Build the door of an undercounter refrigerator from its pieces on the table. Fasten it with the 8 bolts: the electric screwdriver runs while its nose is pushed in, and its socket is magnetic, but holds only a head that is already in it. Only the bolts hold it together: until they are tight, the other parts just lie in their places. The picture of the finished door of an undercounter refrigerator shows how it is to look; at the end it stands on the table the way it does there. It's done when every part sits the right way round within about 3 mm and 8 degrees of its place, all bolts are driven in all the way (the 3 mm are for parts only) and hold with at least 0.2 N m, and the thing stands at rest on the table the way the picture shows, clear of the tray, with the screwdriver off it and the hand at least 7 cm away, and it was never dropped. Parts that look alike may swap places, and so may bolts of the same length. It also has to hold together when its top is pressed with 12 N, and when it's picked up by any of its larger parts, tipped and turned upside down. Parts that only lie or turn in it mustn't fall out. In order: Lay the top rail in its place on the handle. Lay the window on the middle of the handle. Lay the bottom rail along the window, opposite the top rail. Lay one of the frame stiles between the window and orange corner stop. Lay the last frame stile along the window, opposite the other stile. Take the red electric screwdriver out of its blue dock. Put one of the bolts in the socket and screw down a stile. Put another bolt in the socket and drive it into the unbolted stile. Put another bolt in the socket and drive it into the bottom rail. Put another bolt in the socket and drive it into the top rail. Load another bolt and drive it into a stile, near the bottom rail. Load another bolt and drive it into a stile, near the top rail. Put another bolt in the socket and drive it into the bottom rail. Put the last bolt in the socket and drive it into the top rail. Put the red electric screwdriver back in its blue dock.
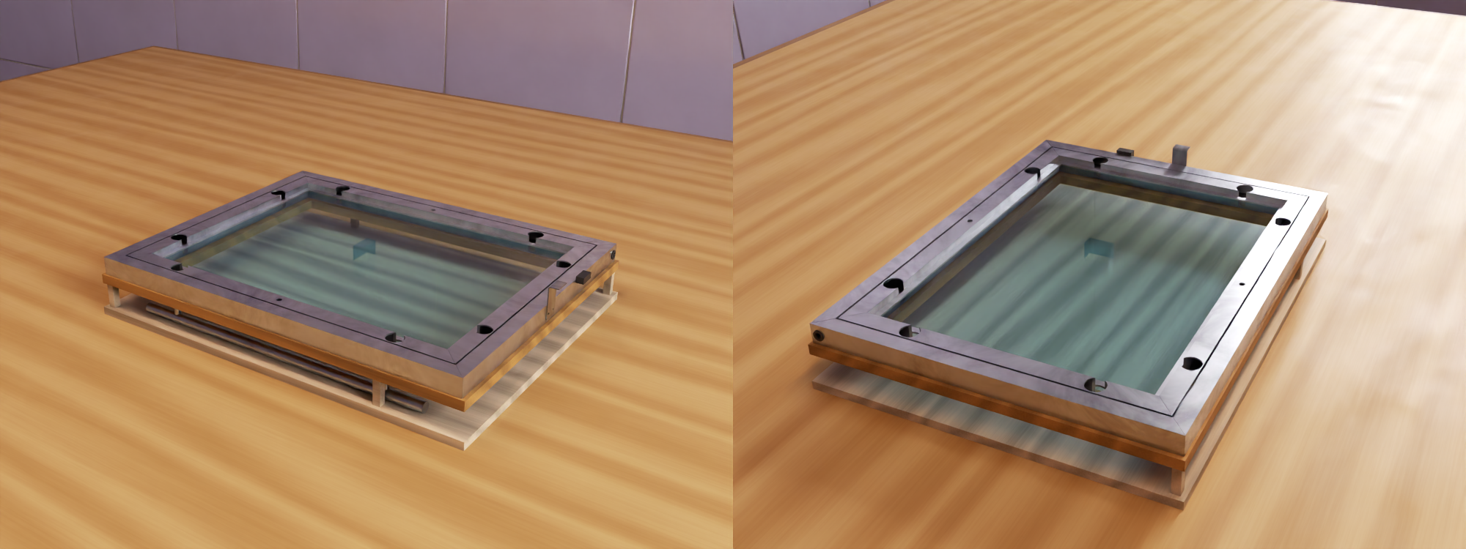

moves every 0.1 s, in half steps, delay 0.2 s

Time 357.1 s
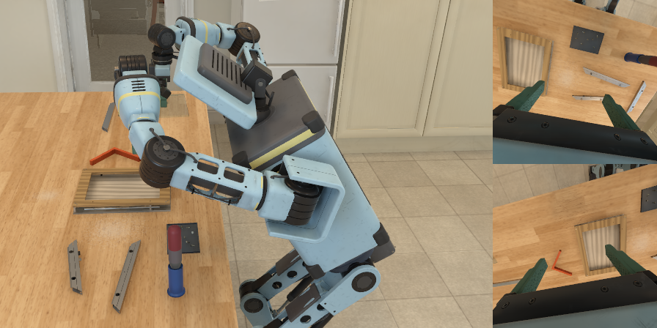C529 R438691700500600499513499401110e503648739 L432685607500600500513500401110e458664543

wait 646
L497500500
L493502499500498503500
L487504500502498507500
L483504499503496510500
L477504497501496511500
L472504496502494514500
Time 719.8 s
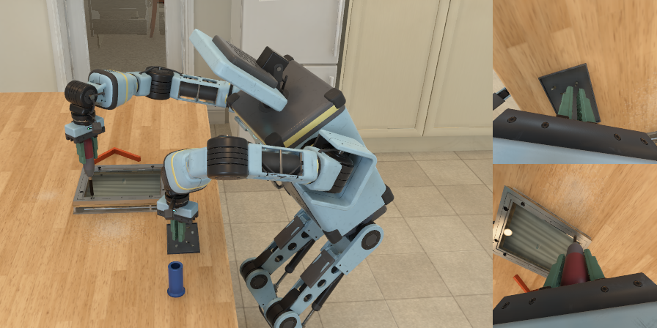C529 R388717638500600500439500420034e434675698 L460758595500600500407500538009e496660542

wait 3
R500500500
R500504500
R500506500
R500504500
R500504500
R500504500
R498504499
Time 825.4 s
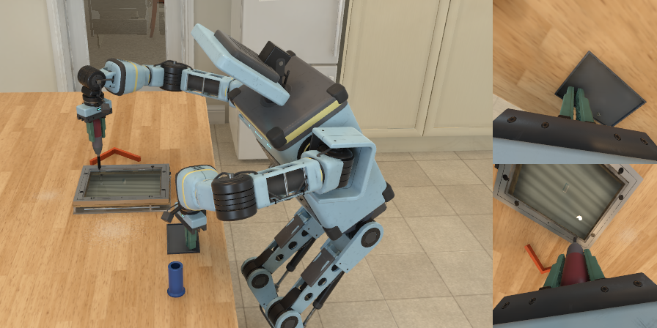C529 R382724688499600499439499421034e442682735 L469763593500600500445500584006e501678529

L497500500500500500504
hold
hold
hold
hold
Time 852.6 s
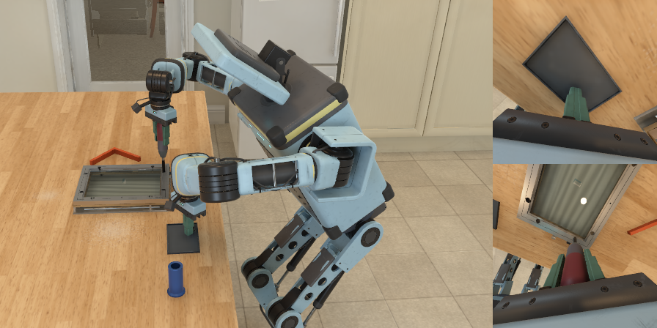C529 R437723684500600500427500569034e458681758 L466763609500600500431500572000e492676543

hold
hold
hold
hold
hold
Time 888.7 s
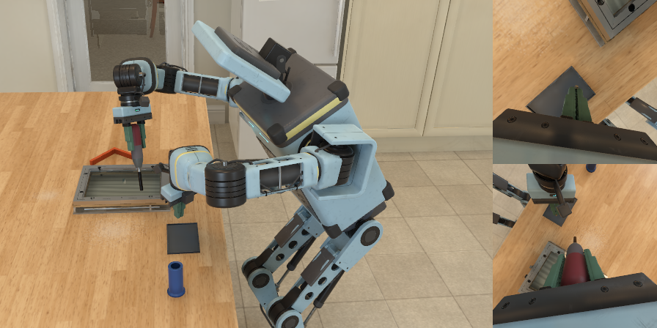C529 R427704633513594468438482424034e437680720 L457749615489596524573492567002e497676535

L420474519549526541500
L433482514540520536500
L453488509529514528500
L469494507519508518500
L484496505510502510500
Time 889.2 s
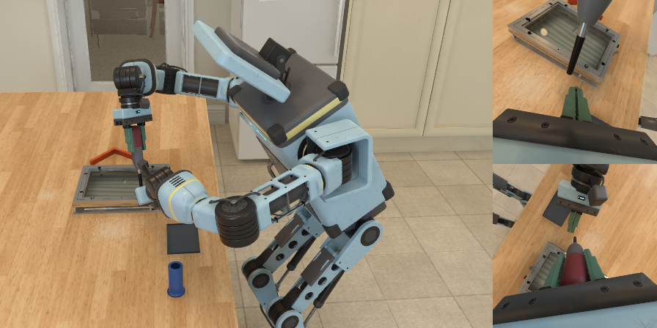C529 R427705632513594468438482423034e437681720 L435741620472567568591496541002e504696527

L496498502504500505500
hold
L500500500
hold
hold
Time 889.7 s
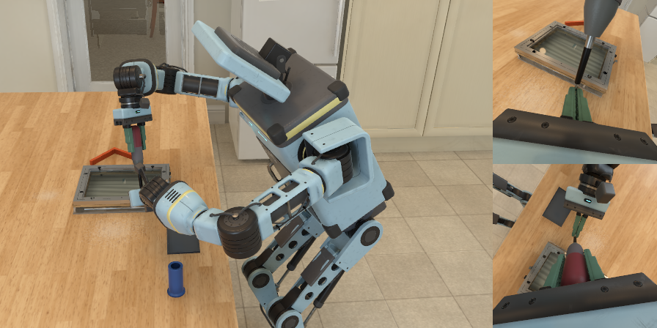C529 R427705633513594468438482423034e437680720 L431740621469558575592501538002e505702528

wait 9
R501500498
R502502497
R502504497
R501504498
R500504500
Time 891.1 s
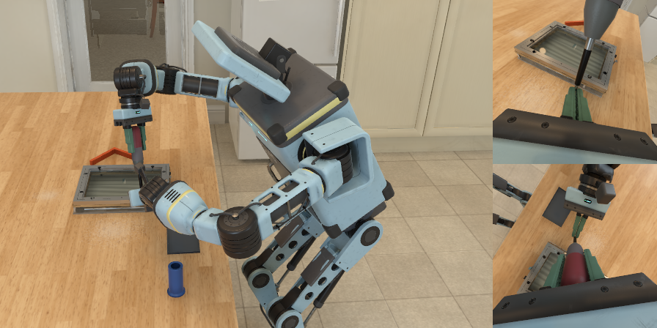C529 R427705632513594468438482423034e437681720 L431740621469558575592501538002e505702528

R500502500500502500500
R500500500502518494500
R501498498505538486500
R500498500506550482500
R500498500506552482500
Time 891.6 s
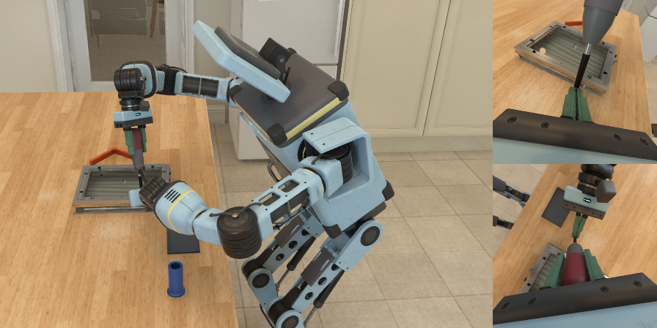C529 R427706632513594468434484427034e437681720 L431740621469558575592501538002e505702528

R500498500506550482500
R500498500506550482500
R500498500506552482500
R498500499508552481500
R498500499508552481500e500488500
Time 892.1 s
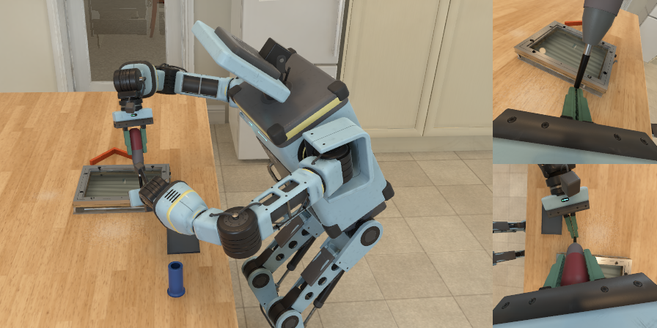C529 R427707632513594468406501466034e437680720 L431740621469558575593501538002e505702528

R500498500508550483500
R502496501508550483500
R500496500506552482500
R500500500508552481500
R499498502508552481500
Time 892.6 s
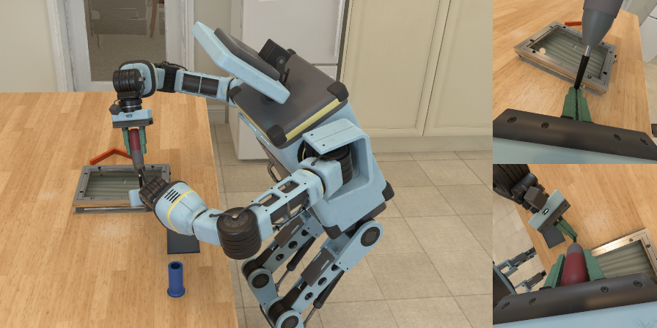C529 R426707631512594468403518514034e437678720 L431740621469558575593501538001e505703528

R500498500506550482500
R500498500508550483500
R500498500505534486500
hold
hold
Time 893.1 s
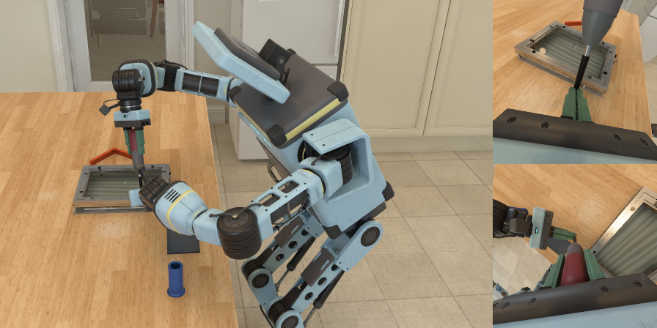C529 R426707631513594468425530559034e437677721 L431740621469558575593501538001e505703528

R502498501500500500500
hold
hold
hold
hold
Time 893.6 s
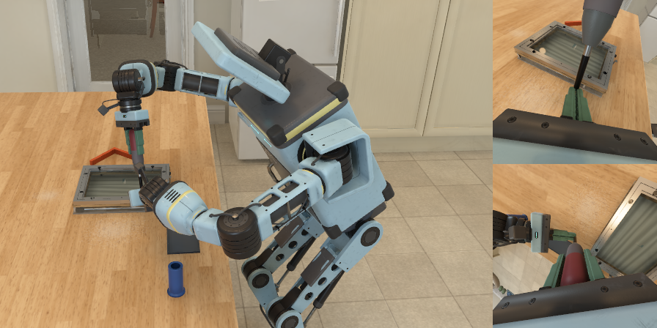C529 R426707631513594468429531564034e437677721 L431740621469558575593501538002e505703528

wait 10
L500500500500500500515
L500502500500500500508
hold
R500496500
R499494502
R499488504
R498482506
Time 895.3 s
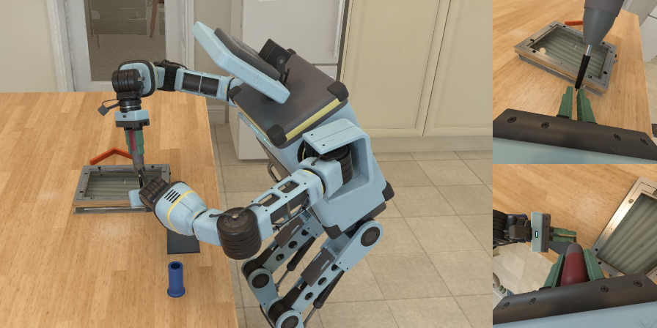C529 R426707631513594469429531564034e437677721 L431740621469558575593501538009e505703528

R491476508 L504496495
R481476511502500501500 L507494488498500499500
R469480514506500502500 L513488477492500497500
R455484516509500505500 L519482462489500494519
R437494519511500506500 L527474445485500493500
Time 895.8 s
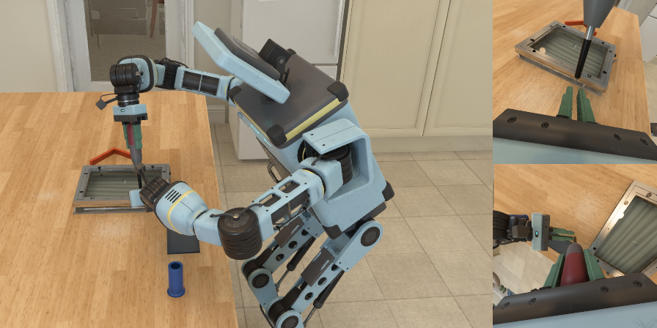C529 R424703633513594469429531564034e437675721 L432740620469559575593500538009e505702527

R423504521515500507500 L536470431481500492540
R414510522517500508500e495484468 L542466424479500491533e538444461
R412512522517500508500 L547464417477500490500
R410516524517502508500 L548464413476502489500
R410522524517502508500 L549470411476502489500
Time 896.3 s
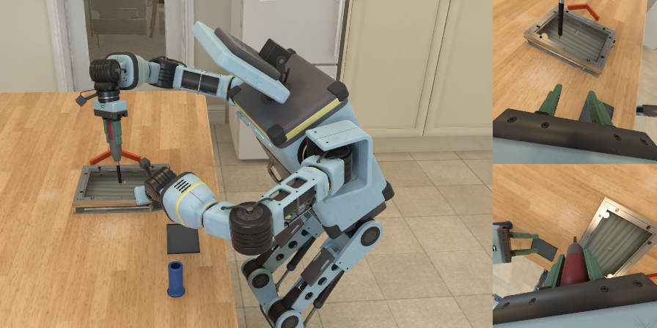C529 R406702639508598480428519567034e436672714 L440733604473571565592500538055e513691518

R414522522517500508500 L548470408476500489500
R424526519514500508500 L551472408474500488500e549458472
R441530515512500507500 L554474408474500488500
R454532510509500505500 L555478406474500488500
R471530505505500504500 L555482403474502488500
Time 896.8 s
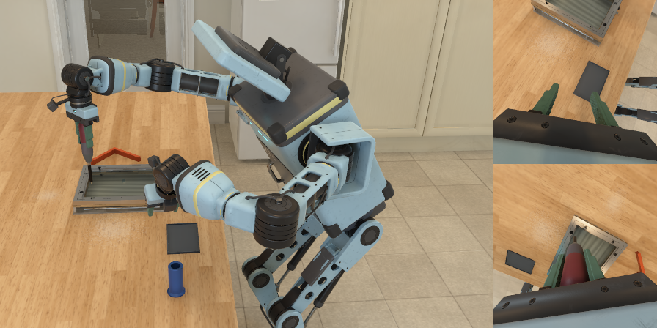C529 R383708645502600495428505569034e435670701 L453724580480586547592500538060e526679509

R485528503503500502500 L550480402473502489500e549474482
R494520501 L549482404473500489500
R499512502 L549484404474500488500
L551490405474500488500
R500500500 L548492408476500489500
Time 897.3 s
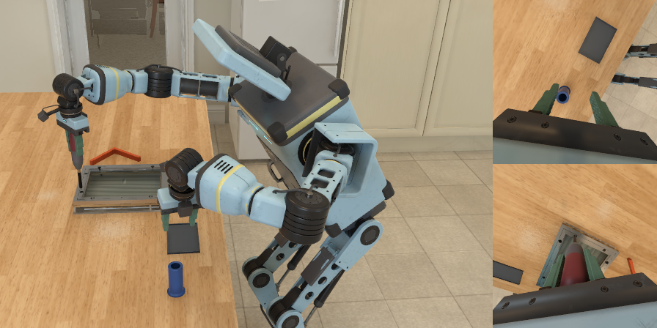C529 R375716647500600500428500569034e435673695 L467718554489596525592500538060e540672503

L543496419477500490500e538490494
L534498433481500492500
L527498452486502495500
L516498469491502495500
L508500483
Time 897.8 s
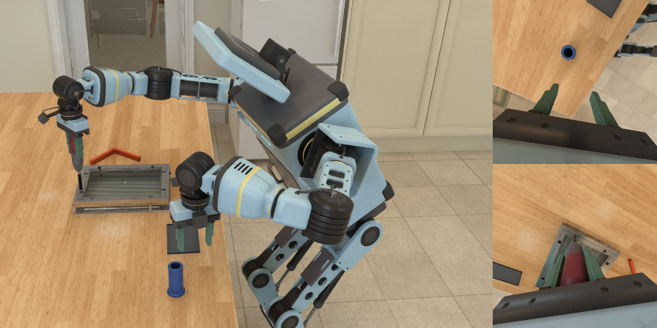C529 R375718647500600500428500569034e434674695 L479716531498600504592500539060e551671501

L502500494
hold
hold
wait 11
R502500501
R502502501
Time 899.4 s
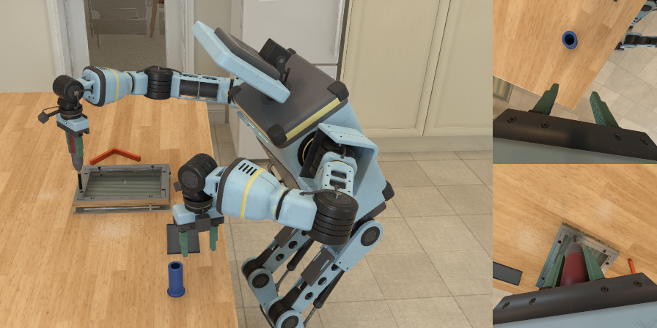C529 R375717647500600500428500569034e434674695 L481716527500600500593500538060e553671500

R500504500
R500506500
R501506498
R500506500
R500504500
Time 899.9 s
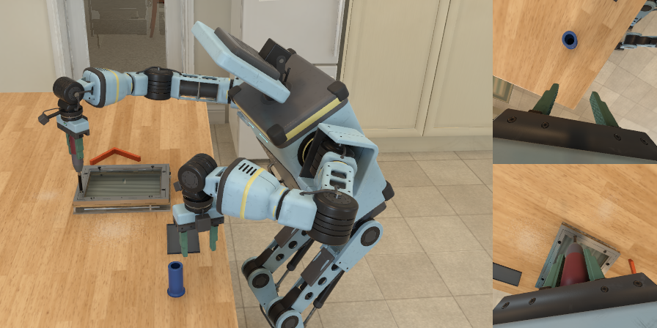C529 R375719647500600500428500569034e434675696 L481716527500600500593500538060e553671500

R500504500
R500502500
R500502500
R500502500
R501504498
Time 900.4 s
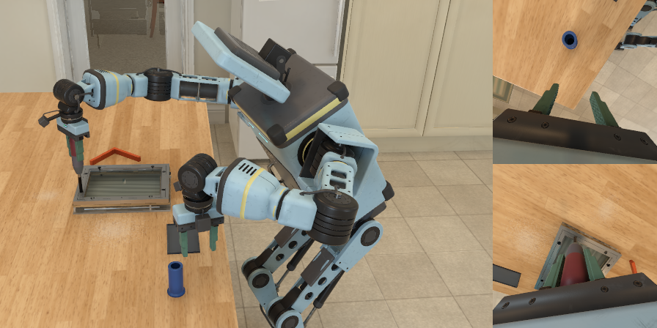C529 R375720647500600500428500569034e434676696 L481716527500600500593500538060e553671500

R503504500
R503504500
R500504500
R500504500
R500502500
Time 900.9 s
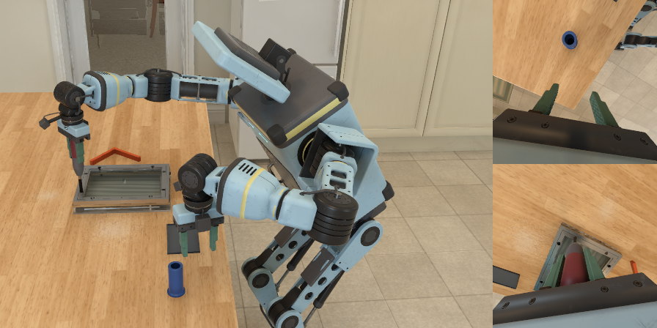C529 R376722647499600500428499569034e434676696 L481716527500600500593500538060e553671500

hold
R500498500
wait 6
R500500500
R500504500
R500508500
R500510500
R500512500
hold
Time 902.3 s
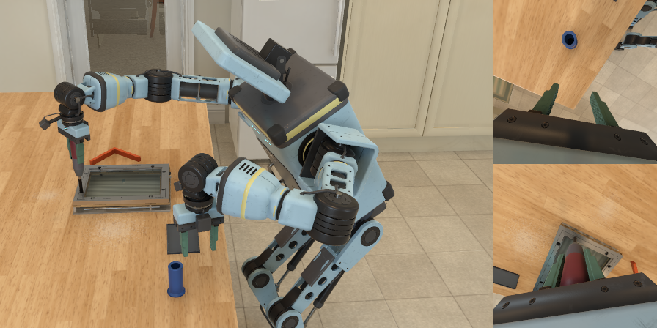C529 R375723647499600500428499569034e434677696 L481716527500600500593500538060e553671500

R501510498
R501510498
hold
R500510500
hold
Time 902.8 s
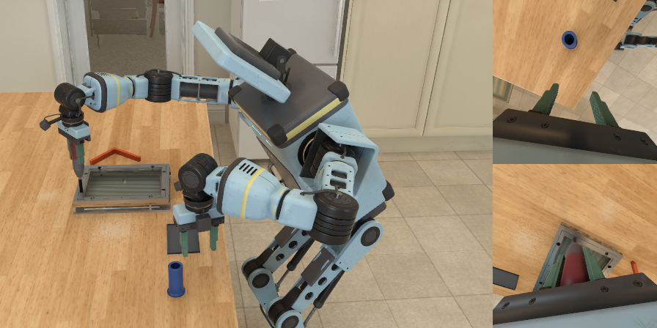C529 R376723647499600500428499569034e434677697 L481716527500600500593500538060e553671500

R500510500
R500512500
hold
hold
hold
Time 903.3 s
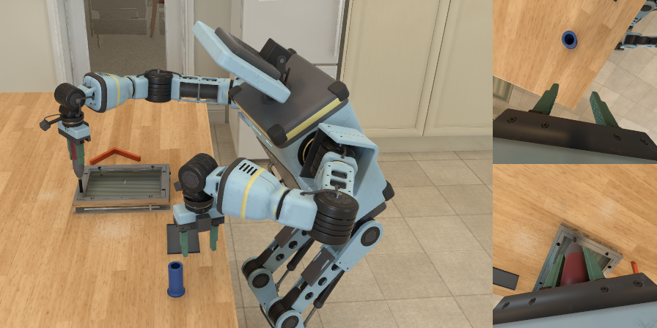C529 R376723647499600500428499569034e434677697 L481716527500600500593500538060e553671500

hold
hold
R500512500
hold
hold
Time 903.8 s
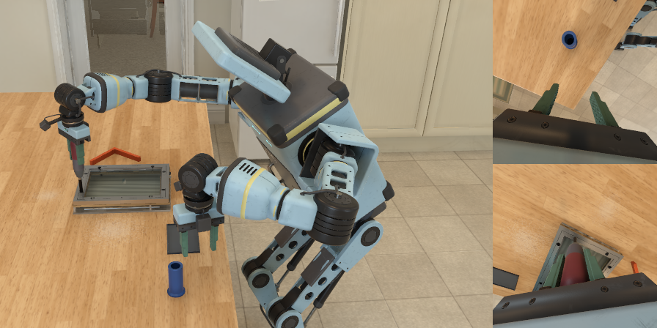C529 R376723647499600500428499569034e434677697 L481716527500600500593500538060e553671500

hold
hold
hold
hold
hold
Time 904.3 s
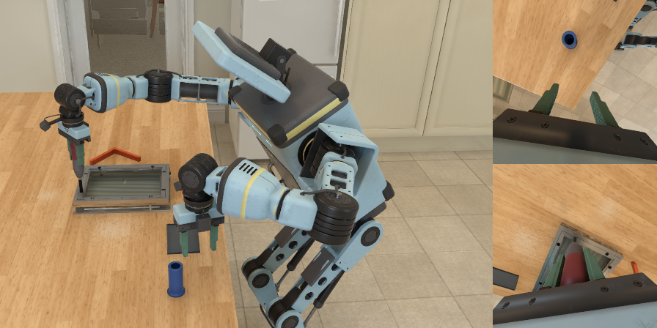C529 R376724647499600500428499569034e434677697 L481716527500600500593500538060e553671500

hold
hold
hold
hold
hold
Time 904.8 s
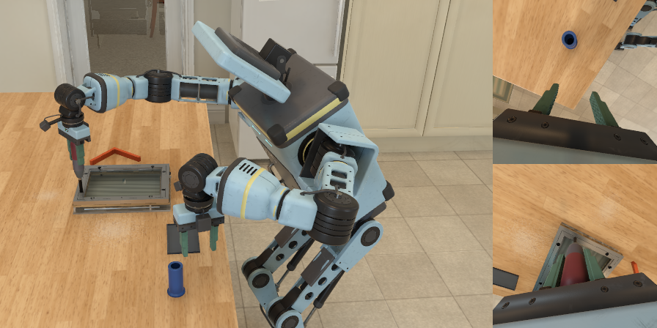C529 R376724647499600500428499569034e434677697 L481716527500600500593500538060e553671500

hold
hold
hold
hold
hold
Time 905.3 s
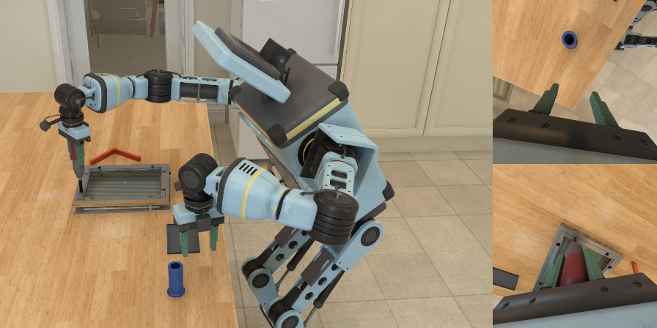C529 R376724647499600500428499569034e434677697 L481716527500600500593500538060e553671500

hold
hold
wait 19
R500506500
R500504500
R500498500
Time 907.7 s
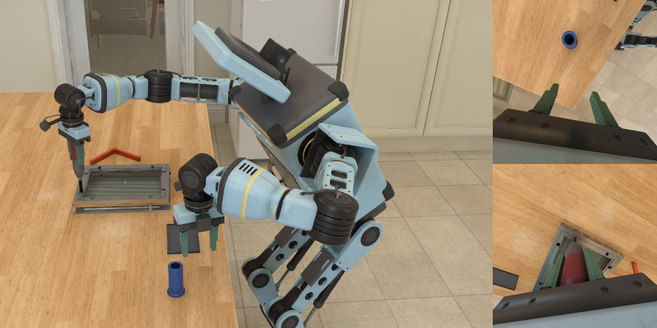C529 R376724647499600500428499569034e434677697 L481716527500600500593500538060e553671500

R498488499
R501476498500498500500
R504458498
R512448494499492502500
R521448489500484500500
